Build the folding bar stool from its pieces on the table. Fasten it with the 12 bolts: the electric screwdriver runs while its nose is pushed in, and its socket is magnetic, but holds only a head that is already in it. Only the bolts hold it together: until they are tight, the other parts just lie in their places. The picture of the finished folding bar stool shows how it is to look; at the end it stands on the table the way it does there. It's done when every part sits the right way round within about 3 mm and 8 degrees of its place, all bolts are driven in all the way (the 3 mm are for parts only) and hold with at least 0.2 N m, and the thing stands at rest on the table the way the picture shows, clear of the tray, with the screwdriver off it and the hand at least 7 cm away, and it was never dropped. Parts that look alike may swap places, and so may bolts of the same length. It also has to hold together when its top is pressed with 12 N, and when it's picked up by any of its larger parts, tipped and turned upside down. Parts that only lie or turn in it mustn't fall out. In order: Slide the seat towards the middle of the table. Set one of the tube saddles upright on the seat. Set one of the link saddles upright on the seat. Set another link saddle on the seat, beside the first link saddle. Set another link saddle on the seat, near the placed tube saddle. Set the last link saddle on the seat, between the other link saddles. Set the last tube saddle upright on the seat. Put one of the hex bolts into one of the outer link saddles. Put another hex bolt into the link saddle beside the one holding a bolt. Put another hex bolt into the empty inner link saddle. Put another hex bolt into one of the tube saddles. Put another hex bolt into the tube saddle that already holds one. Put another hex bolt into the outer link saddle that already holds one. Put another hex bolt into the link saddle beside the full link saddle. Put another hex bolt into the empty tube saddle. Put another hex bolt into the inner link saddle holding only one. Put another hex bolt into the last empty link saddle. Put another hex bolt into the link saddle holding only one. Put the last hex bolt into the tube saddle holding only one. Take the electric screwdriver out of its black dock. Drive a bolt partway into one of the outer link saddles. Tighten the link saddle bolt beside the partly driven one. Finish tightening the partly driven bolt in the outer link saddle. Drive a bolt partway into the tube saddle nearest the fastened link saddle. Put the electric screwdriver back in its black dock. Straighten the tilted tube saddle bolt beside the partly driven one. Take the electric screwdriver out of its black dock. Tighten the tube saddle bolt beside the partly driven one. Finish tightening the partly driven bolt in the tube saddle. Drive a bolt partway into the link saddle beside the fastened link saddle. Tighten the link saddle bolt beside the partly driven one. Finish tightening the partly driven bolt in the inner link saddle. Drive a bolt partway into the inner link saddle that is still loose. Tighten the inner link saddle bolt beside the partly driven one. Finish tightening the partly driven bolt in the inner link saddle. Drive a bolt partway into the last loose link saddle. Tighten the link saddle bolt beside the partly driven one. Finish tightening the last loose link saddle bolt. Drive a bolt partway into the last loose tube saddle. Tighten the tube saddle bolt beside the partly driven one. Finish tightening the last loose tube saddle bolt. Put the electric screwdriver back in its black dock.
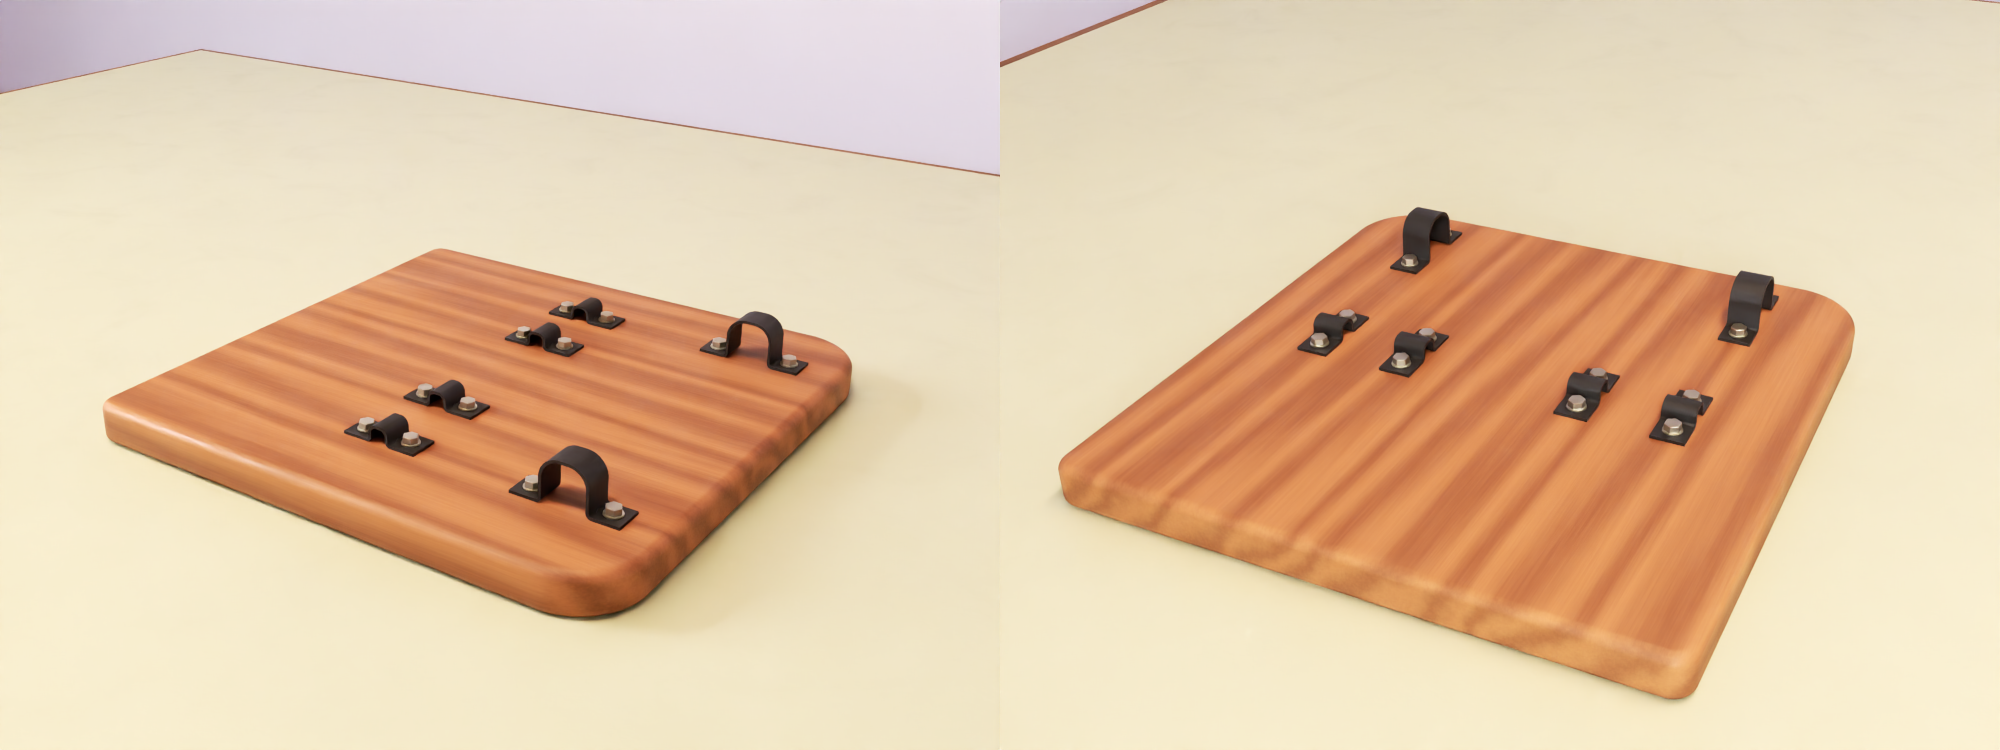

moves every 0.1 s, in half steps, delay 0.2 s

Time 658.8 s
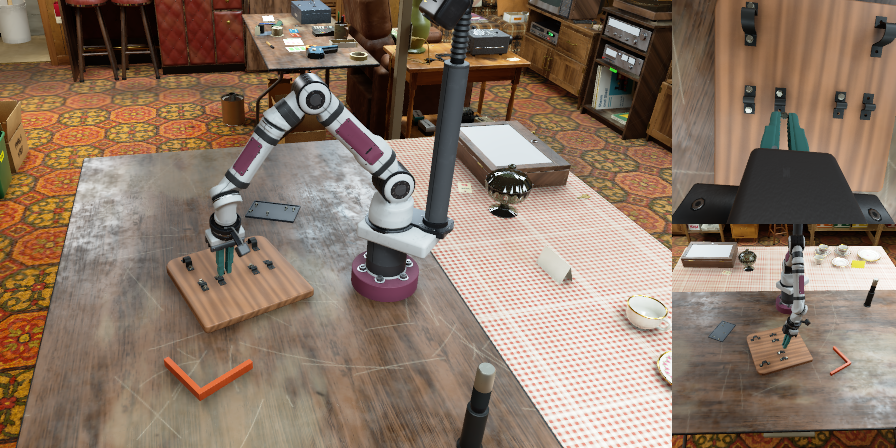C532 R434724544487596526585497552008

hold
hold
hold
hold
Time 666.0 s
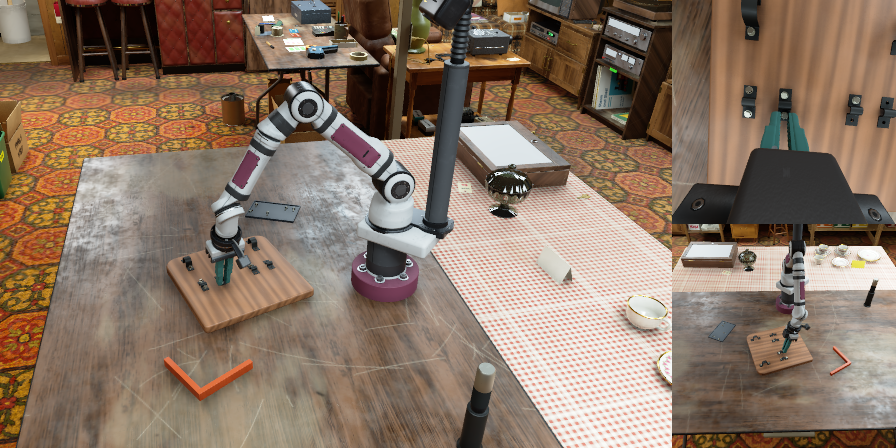C532 R434730544486596526585499553008

hold
hold
hold
hold
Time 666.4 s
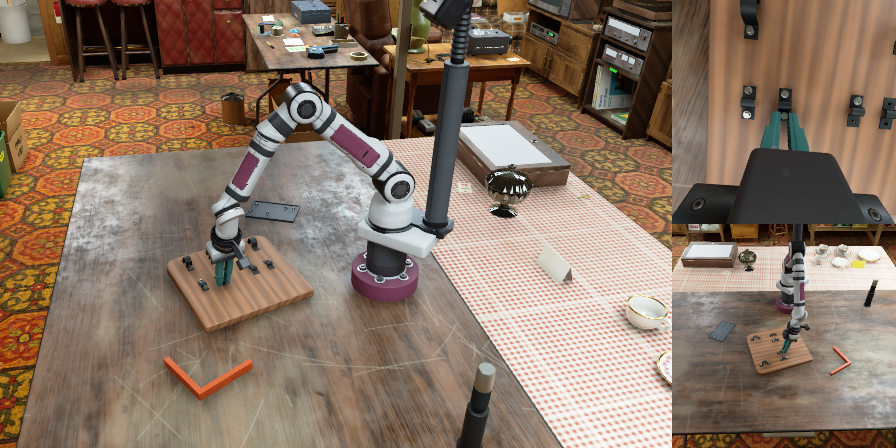C532 R434731544485596526585499553008

hold
R500500500500500500515
R500500500500500500505
hold
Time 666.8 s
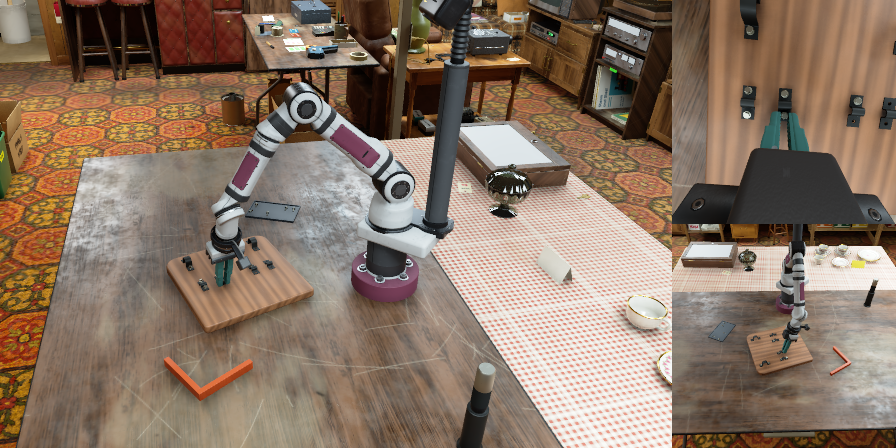C532 R434731544485596526585499553008

hold
hold
hold
hold
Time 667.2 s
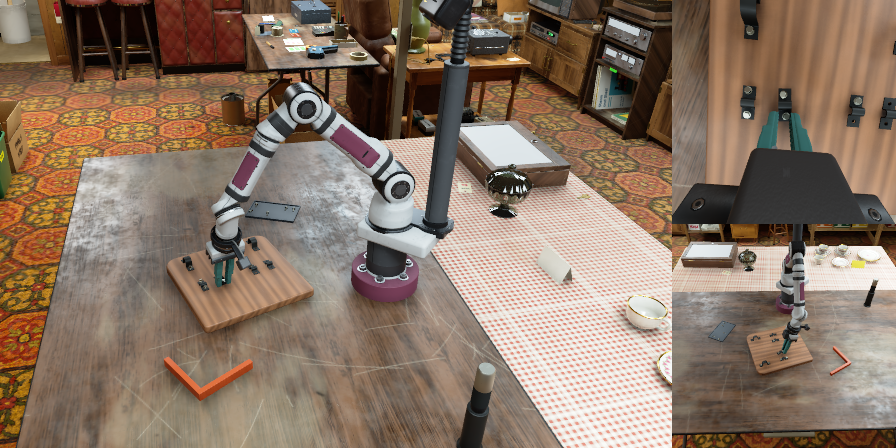C532 R434731544485596526585499553013

hold
hold
hold
hold
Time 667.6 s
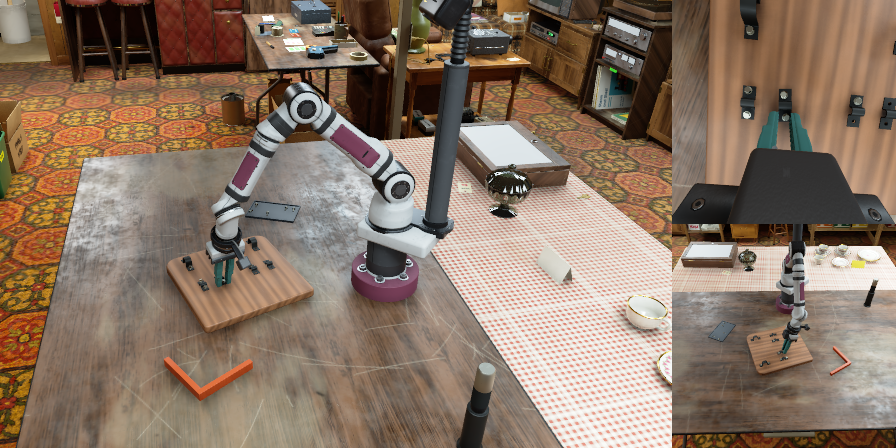C532 R434731544485596526585499553013

hold
hold
hold
hold
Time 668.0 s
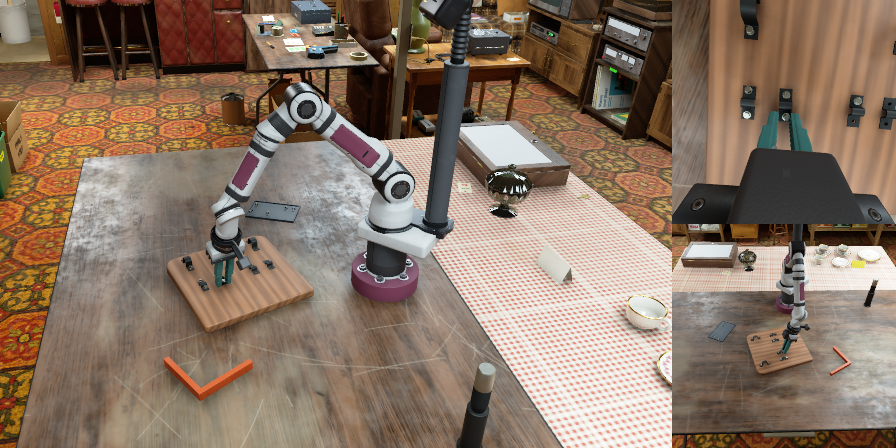C532 R434731544485596526585499553013

hold
hold
hold
hold
